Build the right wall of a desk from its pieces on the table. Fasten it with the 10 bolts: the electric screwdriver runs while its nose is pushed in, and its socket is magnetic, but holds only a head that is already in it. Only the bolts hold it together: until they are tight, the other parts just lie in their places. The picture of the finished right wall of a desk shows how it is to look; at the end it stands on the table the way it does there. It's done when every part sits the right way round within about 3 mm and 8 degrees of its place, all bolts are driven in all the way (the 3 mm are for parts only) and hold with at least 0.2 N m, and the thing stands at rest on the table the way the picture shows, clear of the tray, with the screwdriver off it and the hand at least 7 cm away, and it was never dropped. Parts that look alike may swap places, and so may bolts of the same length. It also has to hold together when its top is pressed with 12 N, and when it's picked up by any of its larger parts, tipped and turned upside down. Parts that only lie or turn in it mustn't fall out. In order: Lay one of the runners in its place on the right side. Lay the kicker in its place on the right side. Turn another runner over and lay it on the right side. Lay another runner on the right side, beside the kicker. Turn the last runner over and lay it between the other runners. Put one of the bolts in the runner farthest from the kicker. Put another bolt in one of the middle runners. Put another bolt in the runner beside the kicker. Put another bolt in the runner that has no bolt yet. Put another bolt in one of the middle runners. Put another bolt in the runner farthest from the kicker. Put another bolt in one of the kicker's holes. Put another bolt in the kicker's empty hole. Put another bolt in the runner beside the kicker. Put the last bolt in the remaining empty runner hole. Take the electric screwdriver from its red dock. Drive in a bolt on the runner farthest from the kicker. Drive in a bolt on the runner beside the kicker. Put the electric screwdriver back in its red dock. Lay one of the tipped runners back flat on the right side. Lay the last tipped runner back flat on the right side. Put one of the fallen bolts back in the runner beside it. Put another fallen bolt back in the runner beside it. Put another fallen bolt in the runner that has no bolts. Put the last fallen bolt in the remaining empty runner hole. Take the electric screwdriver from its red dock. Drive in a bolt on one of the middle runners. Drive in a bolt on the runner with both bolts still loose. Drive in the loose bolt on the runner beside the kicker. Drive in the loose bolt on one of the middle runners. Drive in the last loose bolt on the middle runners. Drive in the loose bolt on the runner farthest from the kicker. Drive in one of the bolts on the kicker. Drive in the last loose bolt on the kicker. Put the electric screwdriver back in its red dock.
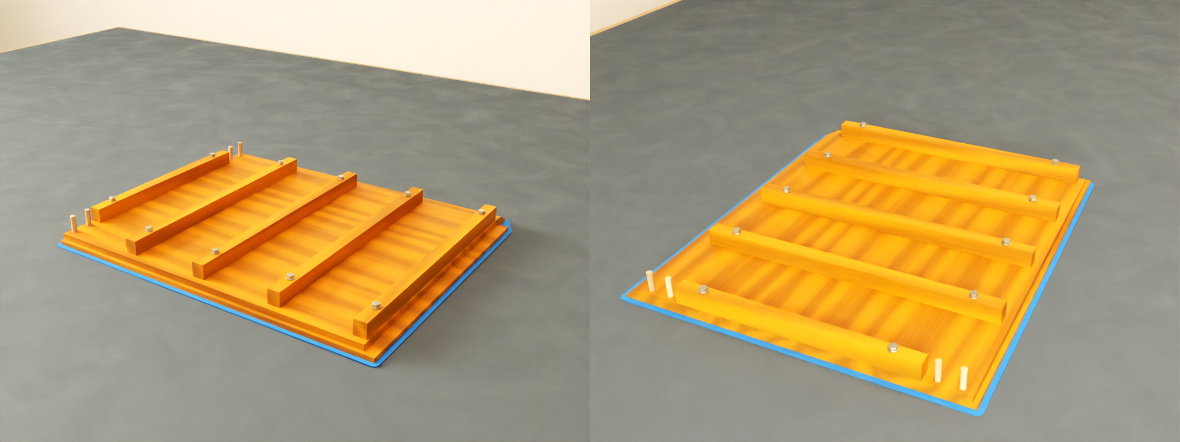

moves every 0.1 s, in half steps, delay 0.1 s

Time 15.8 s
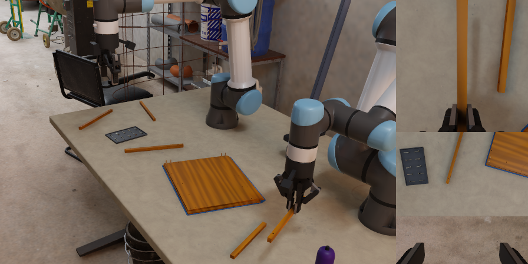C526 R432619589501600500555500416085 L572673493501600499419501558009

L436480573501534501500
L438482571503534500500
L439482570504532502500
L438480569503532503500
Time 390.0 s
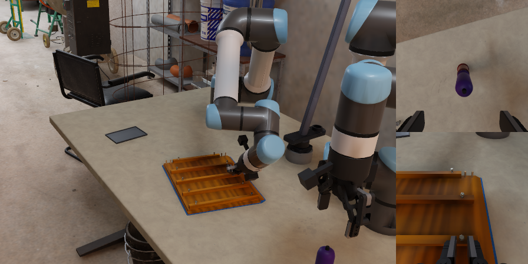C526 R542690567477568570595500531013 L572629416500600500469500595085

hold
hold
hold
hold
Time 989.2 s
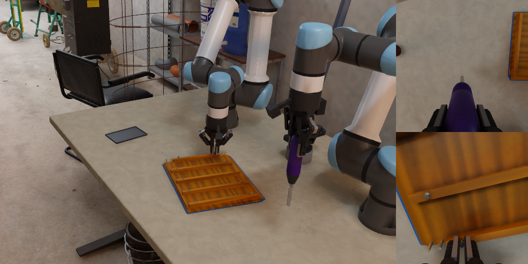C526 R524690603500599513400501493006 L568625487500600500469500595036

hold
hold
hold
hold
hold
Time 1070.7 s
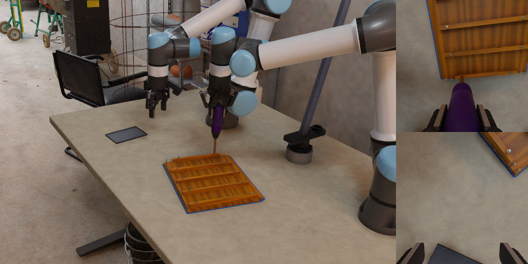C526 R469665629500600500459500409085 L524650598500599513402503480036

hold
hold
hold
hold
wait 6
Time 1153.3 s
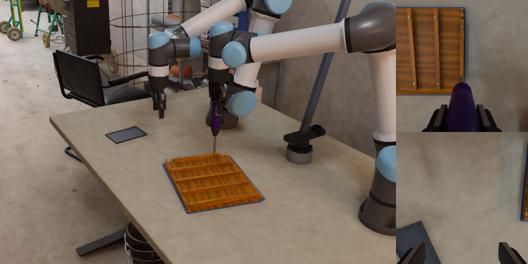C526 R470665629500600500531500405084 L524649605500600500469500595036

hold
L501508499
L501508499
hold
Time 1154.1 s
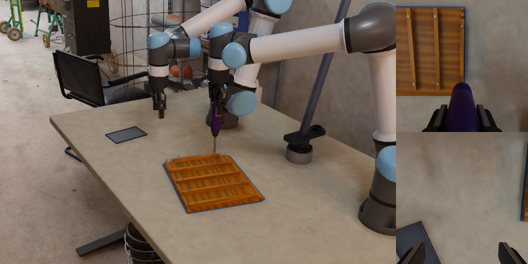C526 R470665629500600500531500405084 L524649605500600500469500595036

L500510500
hold
hold
hold
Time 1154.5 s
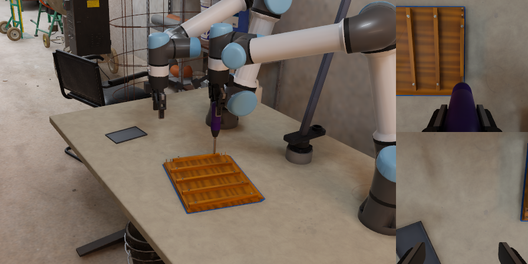C526 R470665629500600500531500405084 L524650605500600500469500595036

hold
L501510499
hold
hold
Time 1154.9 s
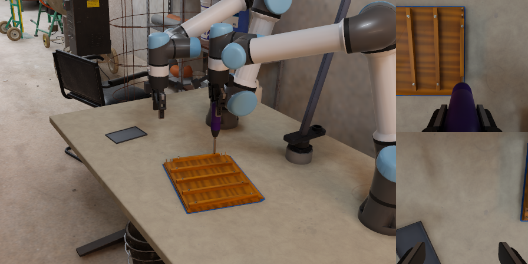C526 R470665629500600500531500405084 L524650605500600500469500595036

hold
hold
hold
L500510500
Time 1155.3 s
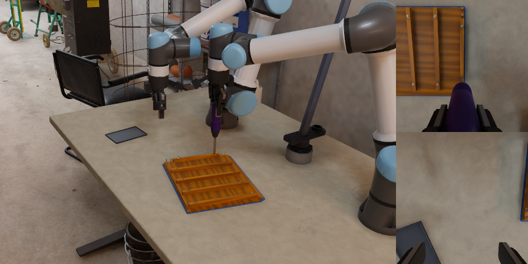C526 R470665629500600500531500405084 L524650605500600500469500595036

hold
hold
hold
L503510500
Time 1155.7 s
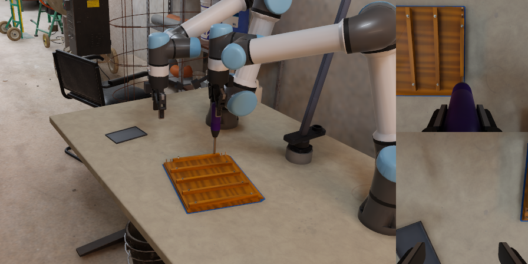C526 R470665629500600500531500405084 L524650605500600500469500595036

hold
hold
L500510500
hold
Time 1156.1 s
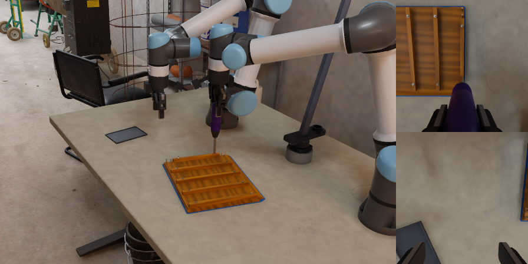C526 R470665629500600500531500405084 L524650605500600500469500595036

hold
hold
hold
L501510499
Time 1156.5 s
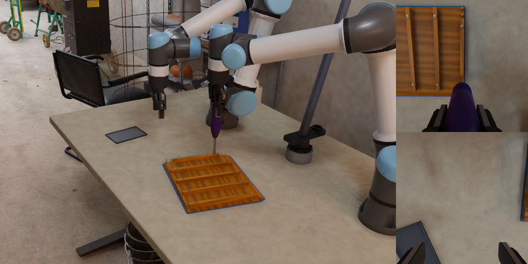C526 R470665629500600500531500405084 L524650605500600500469500595036

hold
hold
hold
hold
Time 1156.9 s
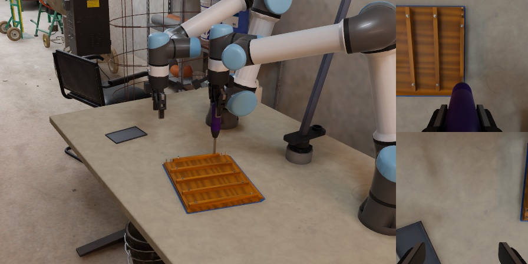C526 R470665629500600500531500405084 L524651605500600500469500595036

hold
L500510500
hold
hold
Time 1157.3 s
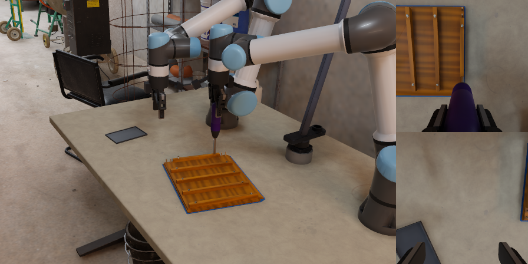C526 R470665629500600500531500405084 L524651605500600500469500595036

L501510499
hold
hold
hold
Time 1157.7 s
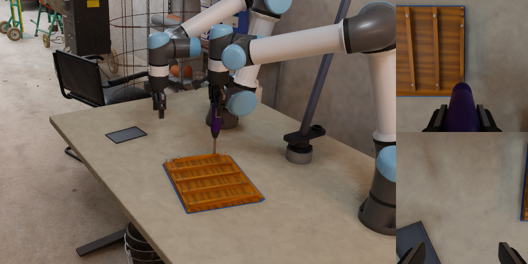C526 R470665629500600500531500405084 L524651605500600500469500595036

hold
hold
hold
L500510500
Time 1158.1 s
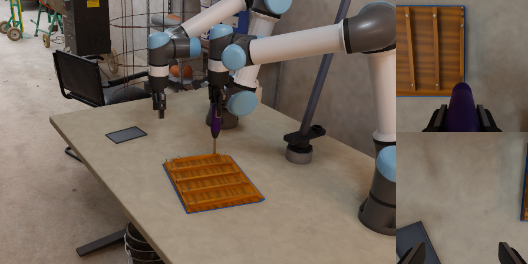C526 R470665629500600500531500405084 L524651605500600500469500595036

hold
hold
L501510499
hold
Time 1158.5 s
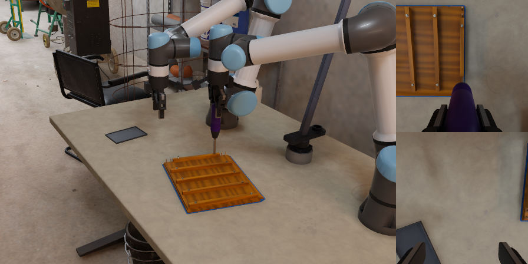C526 R470665629500600500531500405084 L524651605500600500469500595036

hold
hold
hold
hold
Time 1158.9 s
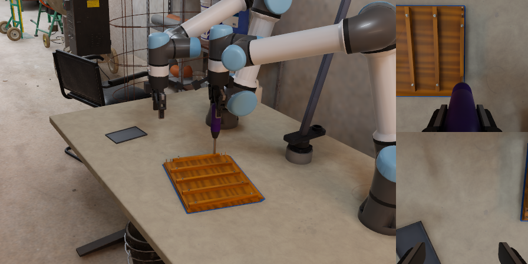C526 R470665629500600500531500405084 L524651605500600500469500595036

L500510500
hold
hold
hold
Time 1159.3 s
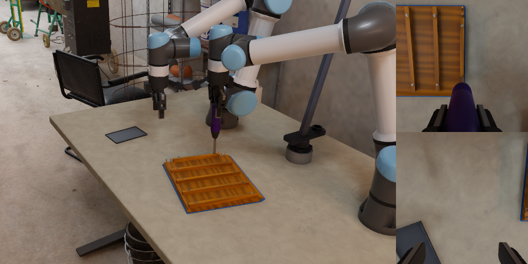C526 R470665629500600500531500405084 L524651605500600500469500595036

hold
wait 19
R503500500
R510498505 L501508499
R520498514 L501504499
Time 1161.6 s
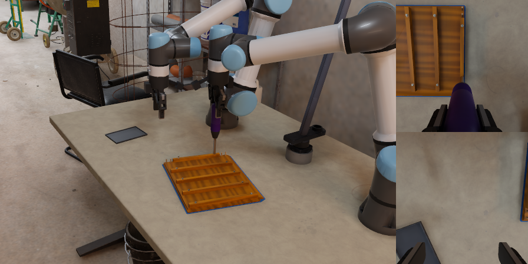C526 R470665629500600500531500405084 L524651605500600500469500595036

R538500528 L501496499
R553502539 L501486499
R558500542 L496474498
R560498540 L489458497
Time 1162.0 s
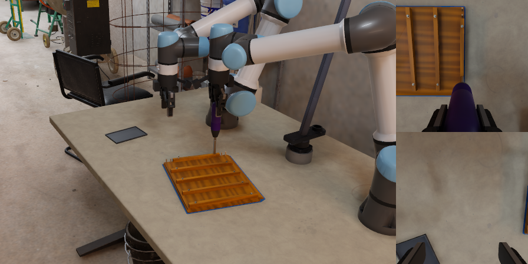C526 R479665636500600499531500405084 L524649605500600500469500595036

R546498531 L472462493
R529500520 L456474486
R514500509 L436488476
L420494470
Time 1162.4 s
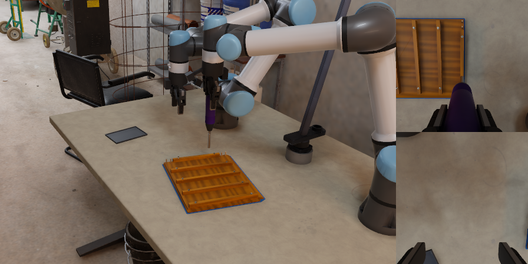C526 R488665641500600499531500405084 L516643602500600500469500595036

L414500469
L414498469
L424498471
L435498475
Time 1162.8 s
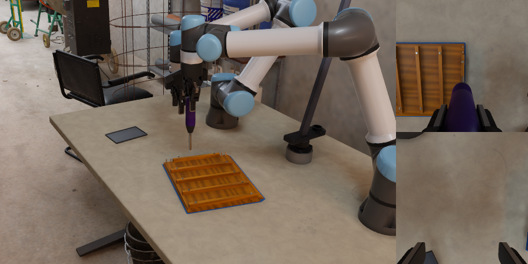C526 R488665641500600500531500405084 L498642596501600500469500595036

L453500483
L469500490
L488498495
hold
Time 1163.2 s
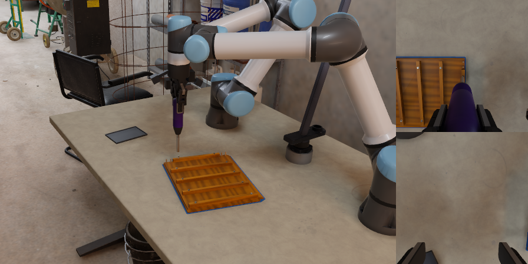C526 R488665641500600500531500405084 L489643593500600500469500595036

hold
hold
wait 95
L499498501
L500500503
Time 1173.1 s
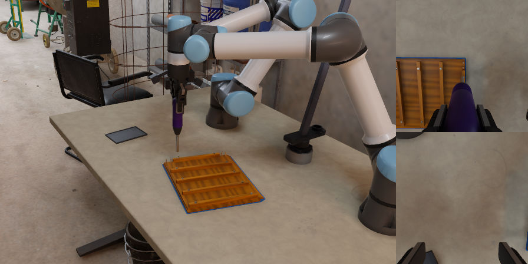C526 R488665641500600500531500405084 L489643592500600500469500595036

L504506504
L505512506
L507516507
L505514506
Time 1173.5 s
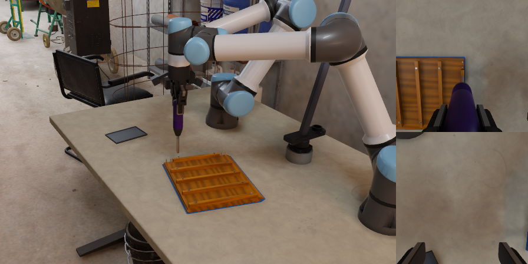C526 R488665641500600500531500405084 L490645593500600500469500595036

L504512504
L501506501
L501502501
L500500500
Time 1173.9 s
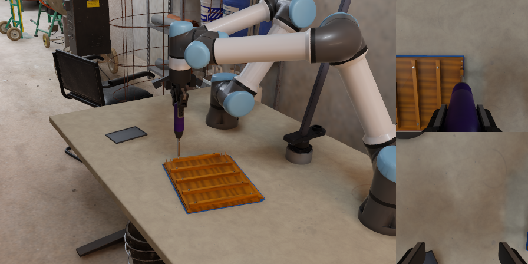C526 R488665641500600500531500405084 L490647594500600500469500595036

hold
L500498500
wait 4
L500500500
L499504501
hold
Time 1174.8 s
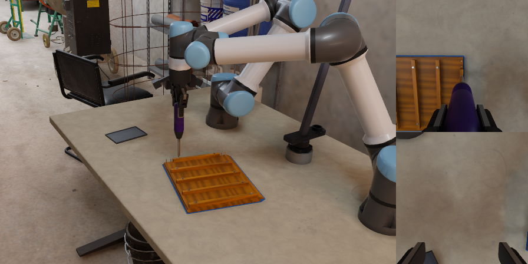C526 R488665641500600500531500405084 L490648594500600500469500595036

L500502500
hold
L500502497
hold
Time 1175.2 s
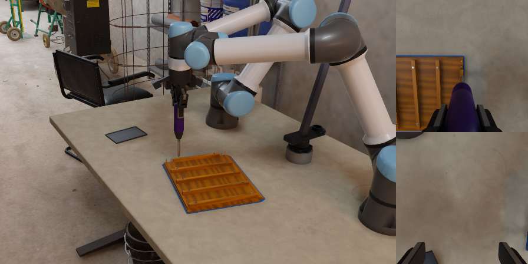C526 R488665641500600500531500405084 L490648594500600500469500595036

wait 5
L500504500
hold
L500506500
L500506500
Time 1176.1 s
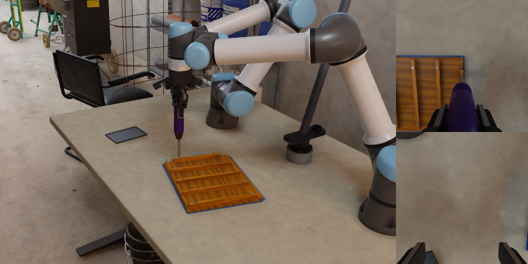C526 R488665641500600500531500405084 L490648594500600500469500595036

L500506500
L500506500
hold
L500506500
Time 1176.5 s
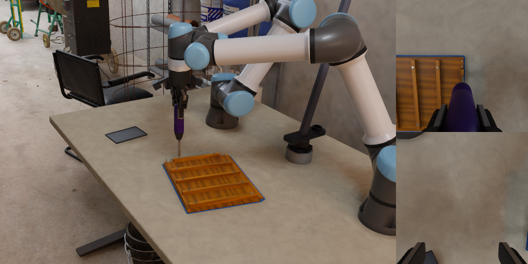C526 R488665641500600500531500405084 L490649594501600500469501595036

hold
L500508500
hold
hold
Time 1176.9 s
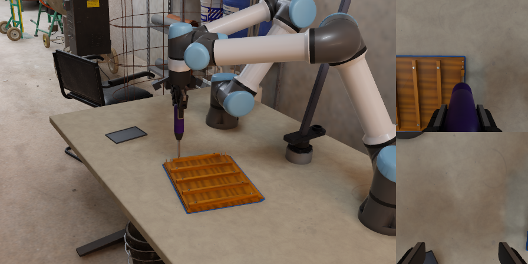C526 R488665641500600500531500405084 L490649594500600499469501595036

hold
L500508500
hold
hold
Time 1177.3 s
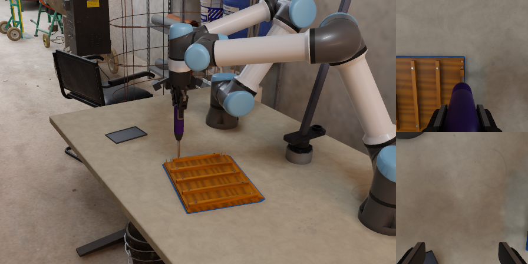C526 R488665641500600500531500405084 L490649594500600500469500595036

L501506501
hold
L500506500
L500508500
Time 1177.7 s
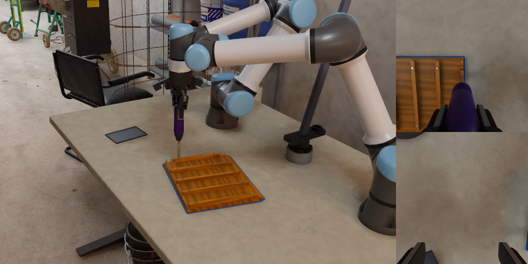C526 R488665641500600500531500405084 L490649594500600500469500595036

hold
hold
hold
hold
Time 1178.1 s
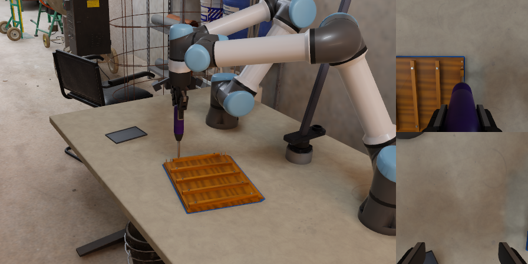C526 R488665641500600500531500405084 L490650594500600500469500595036

hold
hold
hold
hold
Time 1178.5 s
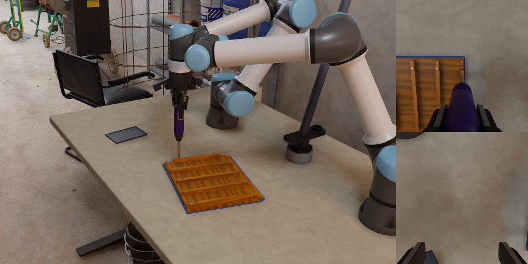C526 R488665641500600500531500405084 L490650594500600500469500595036

L500508500
hold
hold
hold
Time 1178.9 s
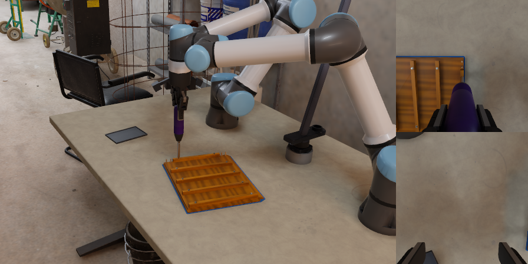C526 R488665641500600500531500405084 L490650594500600500469500595036

hold
hold
hold
hold
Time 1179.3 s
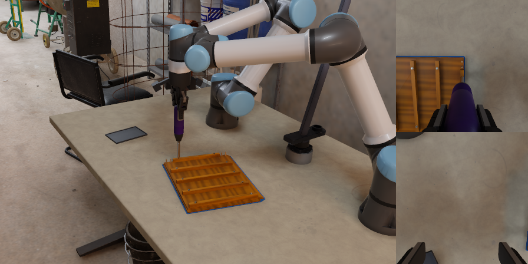C526 R488665641500600500531500405084 L490650594500600500469500595036

L500508503
hold
hold
L500506500
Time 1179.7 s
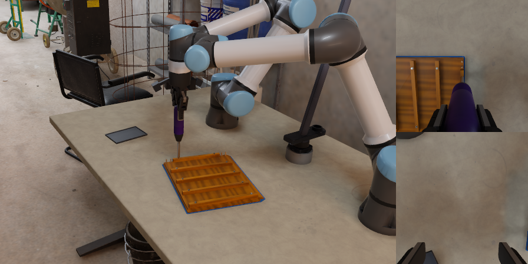C526 R488665641500600500531500405084 L490650594500600499469500595036

hold
hold
hold
L500508500
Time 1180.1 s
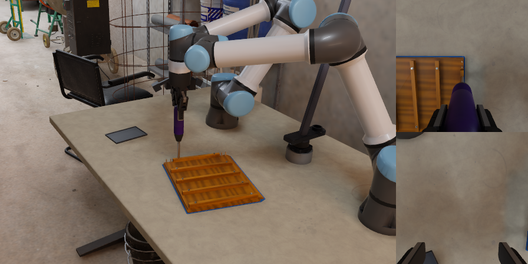C526 R488665641500600500531500405084 L490650594500600500469500595036

hold
hold
hold
hold
